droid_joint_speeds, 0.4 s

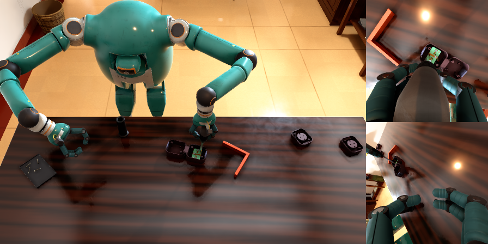R joints 78 69 -53 91 -62 62 -96, 551 -147 912, 5 69 -72, 60 -60 -53, 20, tips 0 -19 129, 12 18 131, -12 18 131. L joints 71 79 -41 106 -92 96 -37, 477 332 897, 0 0 -100, 18 -98 0, 21, tips 0 20 145, 12 -23 146, -12 -13 144. Torso joints 423. Base. Camera 1258 241 1935, -64 1 -77, 0 100 1

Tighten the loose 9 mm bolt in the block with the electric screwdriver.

[0.00, 0.00, 0.00, 0.00, 0.00, 0.00, 0.00, 0.84, 0.000, 0.000, 0.000, 0.000, 0.000, 0.000, 0.000, 0.000, 0.000, 0.00, 0.00, 0.00, 0.00, 0.00, 0.00, 0.00, 0.95, 0.000, 0.000, 0.000, 0.000, 0.000, -0.002, 0.000, 0.000, 0.000, 0.000, 0.000, 0.000, 0.000]
